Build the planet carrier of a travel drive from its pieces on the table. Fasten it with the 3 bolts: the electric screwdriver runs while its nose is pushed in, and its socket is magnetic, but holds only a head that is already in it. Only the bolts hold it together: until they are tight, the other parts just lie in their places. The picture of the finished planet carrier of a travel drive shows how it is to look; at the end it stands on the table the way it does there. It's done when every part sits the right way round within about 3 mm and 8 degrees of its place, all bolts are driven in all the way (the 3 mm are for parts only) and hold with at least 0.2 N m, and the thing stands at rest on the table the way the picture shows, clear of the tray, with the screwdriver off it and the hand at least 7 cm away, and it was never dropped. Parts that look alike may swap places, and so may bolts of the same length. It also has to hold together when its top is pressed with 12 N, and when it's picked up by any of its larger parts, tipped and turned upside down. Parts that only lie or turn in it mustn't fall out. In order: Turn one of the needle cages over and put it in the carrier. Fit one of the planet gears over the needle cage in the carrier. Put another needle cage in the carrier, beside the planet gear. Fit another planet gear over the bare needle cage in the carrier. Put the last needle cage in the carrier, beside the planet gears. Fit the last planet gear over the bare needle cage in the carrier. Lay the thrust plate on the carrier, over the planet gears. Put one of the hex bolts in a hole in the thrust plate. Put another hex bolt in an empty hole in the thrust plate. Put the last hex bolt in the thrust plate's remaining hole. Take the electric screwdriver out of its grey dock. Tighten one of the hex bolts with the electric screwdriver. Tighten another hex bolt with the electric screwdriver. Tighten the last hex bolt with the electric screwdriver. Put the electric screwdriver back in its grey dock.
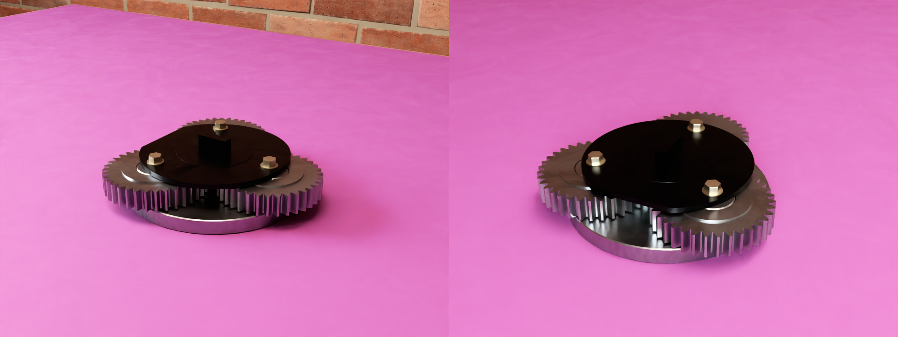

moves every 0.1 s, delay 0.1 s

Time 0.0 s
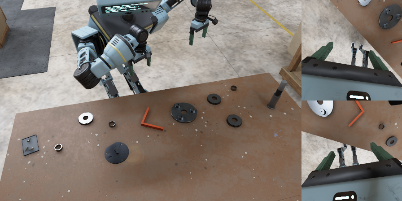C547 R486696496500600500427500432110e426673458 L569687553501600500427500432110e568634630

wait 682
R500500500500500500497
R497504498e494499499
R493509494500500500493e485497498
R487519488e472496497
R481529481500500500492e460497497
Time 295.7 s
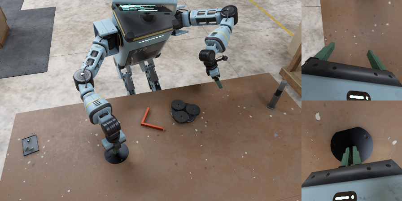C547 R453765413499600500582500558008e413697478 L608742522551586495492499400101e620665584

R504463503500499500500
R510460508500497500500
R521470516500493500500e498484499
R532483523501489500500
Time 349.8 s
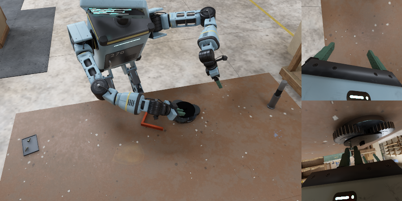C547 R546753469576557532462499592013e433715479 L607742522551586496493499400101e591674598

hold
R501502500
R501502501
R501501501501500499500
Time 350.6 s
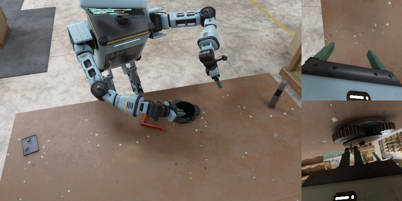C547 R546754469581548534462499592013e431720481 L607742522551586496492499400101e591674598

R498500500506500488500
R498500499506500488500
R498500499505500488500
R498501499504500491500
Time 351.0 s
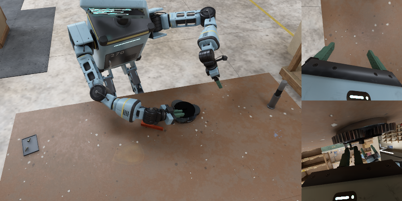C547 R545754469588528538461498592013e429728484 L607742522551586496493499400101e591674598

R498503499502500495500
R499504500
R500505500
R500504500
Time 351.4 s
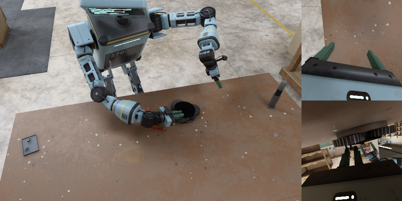C547 R545755469589525538461499592013e429731486 L607742522551586496493499400101e591674598

R500502500
hold
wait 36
R500501500500500500514
R500501500500500500509
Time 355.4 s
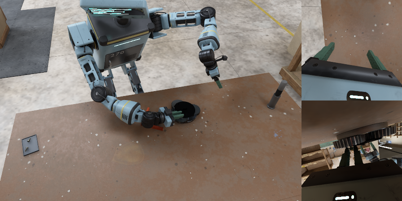C547 R545755469589525538461499592014e430731486 L607742522551586496493499400101e591674598

R500500500
hold
hold
hold
hold
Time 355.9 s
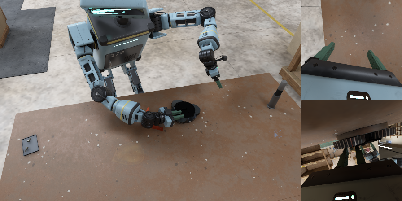C547 R545756469589525538461499592022e430731486 L607742522551586496493499400101e591674598

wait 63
R497493499
R493484498
R486475495499500501500
R479471493498500502500
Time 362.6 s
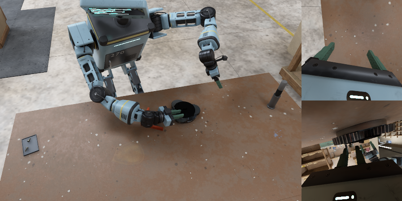C547 R542749468589526538461499592022e424729483 L607742522551586496493499400101e591674598

R467480491496499504500
R456494490493497506500
R451502489491497507500
R451504490491497507500
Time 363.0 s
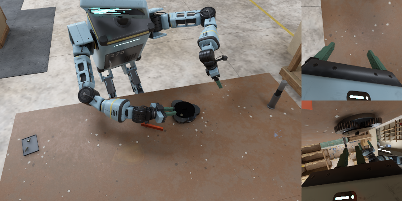C547 R527745464586535537460504591022e407725476 L607742522551586496492499400101e591674598

R451505490491497507500e458487490
R451506489491497507500
R449504487491497507500
R449502486491497507500
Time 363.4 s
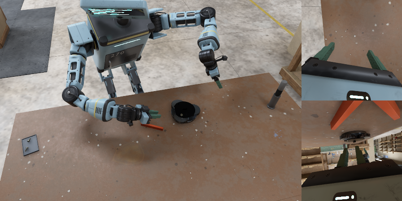C547 R502747458580550533455513588022e389719473 L607742522551586496493499400101e591674598

R449504487491497508500
R450505490491496508500
R449503490491496507500
R450502489491497507500
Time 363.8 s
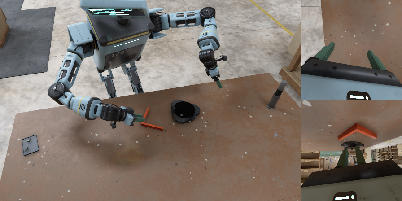C547 R483748454573562530450519584022e372714474 L607742522551586496493499400101e591674598

R448504488491498508500e466483508
R448506489491497508500
R449505489491497507500
R451505489491497507500
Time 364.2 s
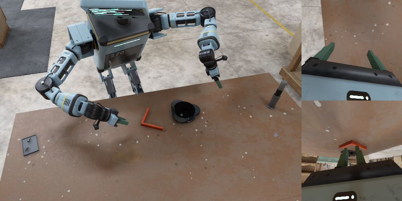C547 R460750449564573523444524579022e358708479 L607742522551586496492499400101e591674598

R451504488491497508500
R450505488492497508500
R449505490493496508500
R449504490493495509500
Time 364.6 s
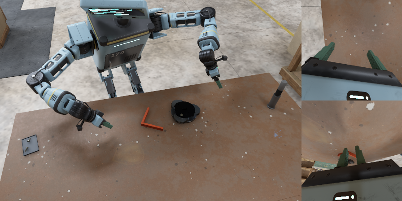C547 R438752444555582515438528573022e347703485 L607742522551586496493499400101e591674598

R448504490493495509500
R447505490494495509500
R448504489494495509500
R449502488494495510500
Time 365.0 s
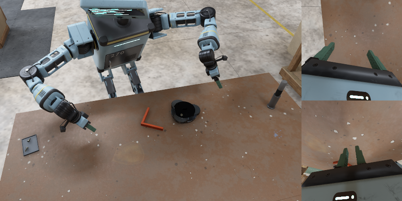C547 R415754440542590510429526566022e339699491 L607742522551586496493499400101e591674598

R448502488494495510500
R446503489494495509500
R447503488494495509500
R449503486494495510500
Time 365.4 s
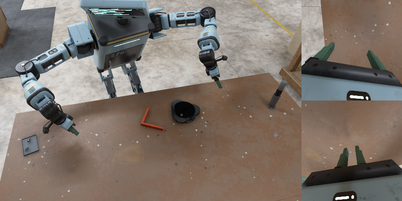C547 R389755434527596504420520557022e333695497 L607742522551586496492499400101e591674598

R451503486494495510500
R452503488494495509500
R451502488494495509500
R450501488494495510500
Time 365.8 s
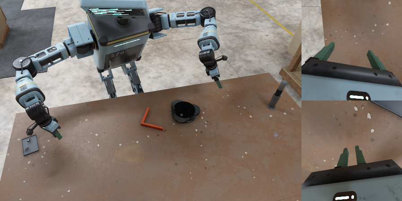C547 R370756430515599497414514550022e330692501 L607742522551586496493499400101e591674598

R448501488494495510500
R448502488494495509500
R449502489494495509500
R453502490495495509500
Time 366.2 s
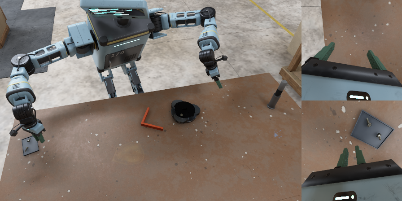C547 R345757424500599488409505541022e327690504 L607742522551586496493499400101e591674598

R464502493496497507500
R477502495497498504500
R489501498
R496501499499500501500
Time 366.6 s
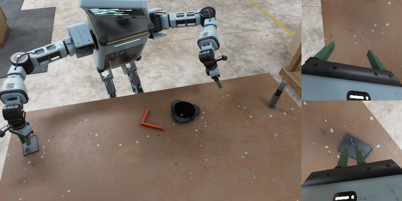C547 R333757422494599484407500537022e327690505 L607742522551586496493499400101e591674598

R500500500
hold
hold
R500500500
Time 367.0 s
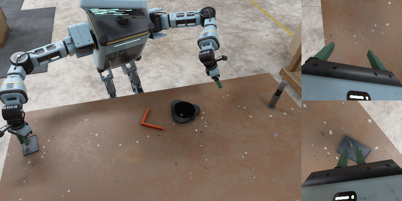C547 R333757422493598484407500537022e327690506 L607742522551586496493499400101e591674598

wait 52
R500501500500499500500
R500506500500494500500
R500512500500489500500
R499515500500490500500
R499515500500493500500
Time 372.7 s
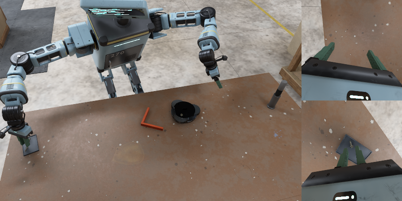C547 R333762422495598483403500526022e327690505 L607742522551586496493499400101e591674598

R500513500500496500500
R500511500
R500506500
R500502500
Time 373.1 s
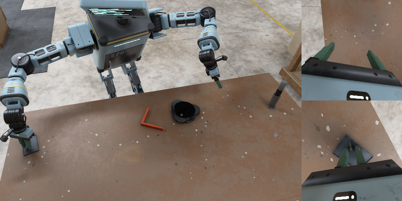C547 R333766422496598483403500523022e327691505 L607742522551586496493499400101e591674598

hold
R500500500500500500477
hold
hold
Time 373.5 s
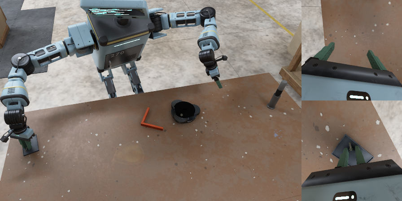C547 R333766422496598483403500523014e327691505 L607742522551586496493499400101e591674598

hold
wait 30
R500498500
R500490500
R501479500
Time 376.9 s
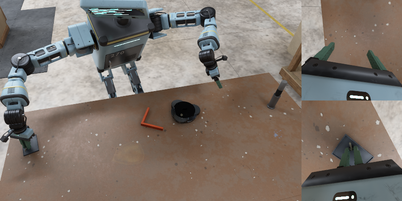C547 R333763422496598483403500523013e327691505 L607742522551586496493499400101e591674598

R505466500501500500500
R512460503
R527468510503501498500
R541482516505502497500
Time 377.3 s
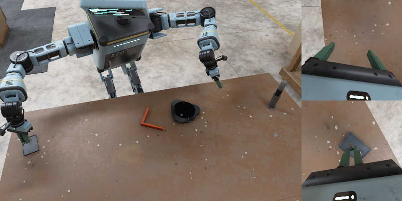C547 R342749425497599486403501524013e326688507 L607742522551586496493499400101e591674598

R548494518506503496500
R550500518506503496500
R553502519507502496500
R554501519507503496500
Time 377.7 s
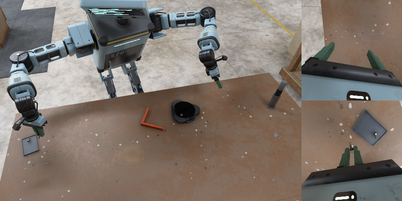C547 R361748432502600494404503527013e327689505 L607742522551586496493499400101e591674598

R553501519506503496500
R551501518506502496500
R550501517506502496500
R550500515506503496500e515510482
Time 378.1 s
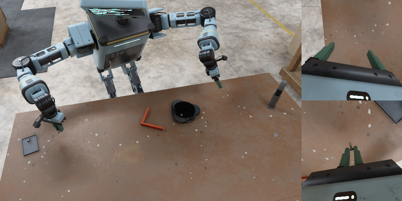C547 R384749439507600502405506532013e332694498 L607742522551586496493499400101e591674598

R550498515506503496500
R551497516506503496500
R550498517506503496500
R548498517506502496500
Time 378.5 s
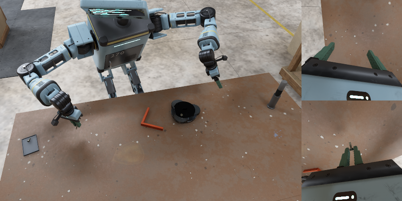C547 R406748446513599511407508537013e340699490 L607742522551586496493499400101e591674598

R548499517506502496500
R550499518506503496500
R550499518506503497500
R550499518506502497500e530510483
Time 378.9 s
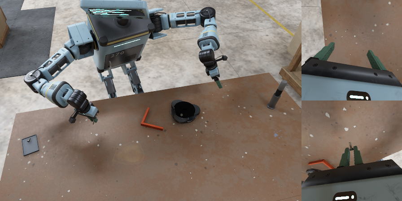C547 R427747454518596519409509541013e351705482 L607742522551586496493499400101e591674598

R552500517506502496500
R552500516506503496500
R551500518507503497500
R550499519507502497500
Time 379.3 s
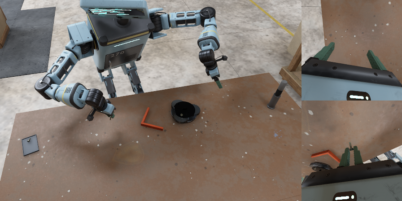C547 R450747461524593527412509546013e367710475 L607742522551586496493499400101e591674598

R550499519506502497500
R549500518506503498500
R548502519506502498500
R547503519506502497500e537506496
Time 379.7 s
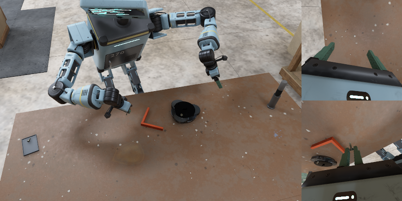C547 R472747470528589536413507549013e384714472 L607742522551586496493499400101e591674598

R549501517507503497500
R551498515507503497500
R552497515506502497500
R553498516506502497500
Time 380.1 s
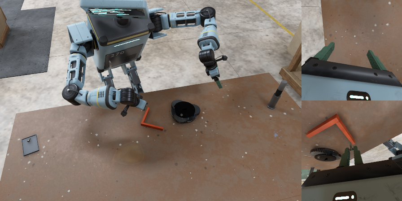C547 R497747477533583544415505553013e403716471 L607742522551586496493499400101e591674598

R552498517506503497500
R551497518506503498500
R551497517506502497500
R552499516507502497500
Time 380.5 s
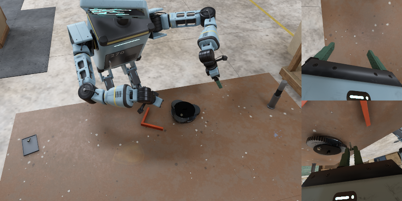C547 R517746484537578550417503556013e423717476 L607742522551586496493499400101e591674598

R551499517507503497500
R550499518506503497500
R545503516505502498500
R538509512504502498500
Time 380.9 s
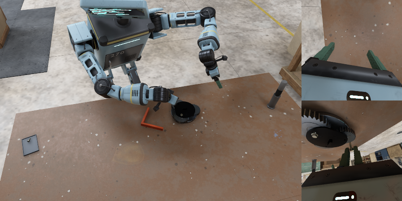C547 R538747492541571557419500559013e443714485 L607742522551586496493499400101e591674598

R522514506502502498500
R509516502501501499500
R501510499
R500503500
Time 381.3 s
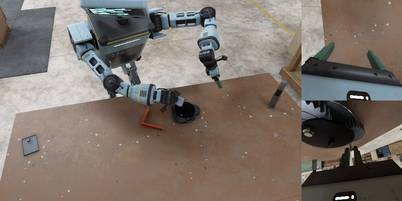C547 R544752493543569558420499560013e449715490 L607742522551586496493499400101e591674598

hold
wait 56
R499501500
R498503500
R497505500501500501500
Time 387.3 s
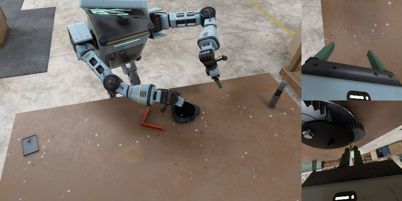C547 R544753493543569558420500560013e448715489 L607742522551586496493499400101e591674598

R498504501
R499503501
R499503500
R499503500
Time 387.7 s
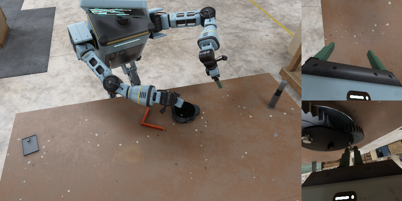C547 R543754494542569558420498560013e448716489 L607742522551586496493499400101e591674598

hold
R500502501
hold
R501502501501500500500
R500501501502500499500
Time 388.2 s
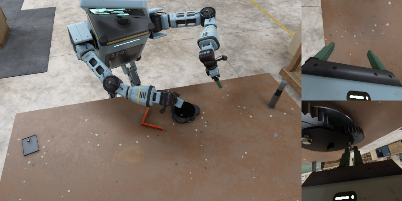C547 R543755494543569559420498560013e448716490 L607742522551586496493499400101e591674598

R500500501504500498500
R499500500507500495500
R498500499510500493500
R498500499511500492500
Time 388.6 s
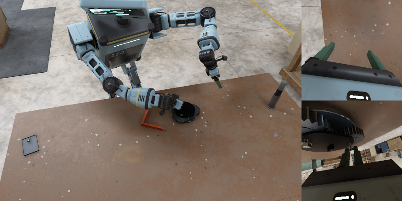C547 R543754493548557566420498560013e447719490 L607742522551586496493499400101e591674598

R499499499511500493500
R499499500511500493500
R499500500509500494500
R499502500506500496500
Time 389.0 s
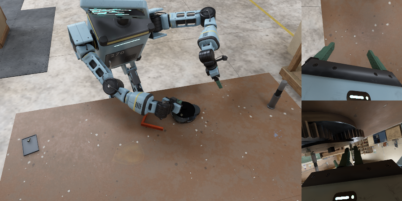C547 R542754493553544573420498560013e447722492 L607742522551586496493499400101e591674598

R500503500503499498500
R500505500
R500504501500500500500
hold
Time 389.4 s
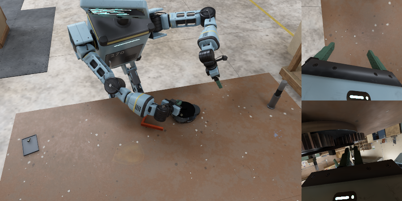C547 R542756493554541574420498560013e449722493 L607742522551586496493499400101e591674598

hold
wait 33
R500500501500500500514
R500500501500500500509
hold
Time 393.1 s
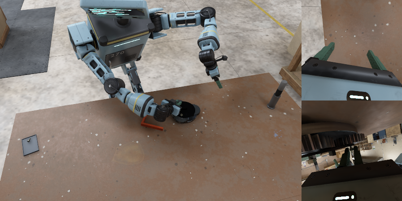C547 R542756493554541574420498560023e448722493 L607742522551586496493499400101e591674598

hold
hold
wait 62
R499496498
R497489495
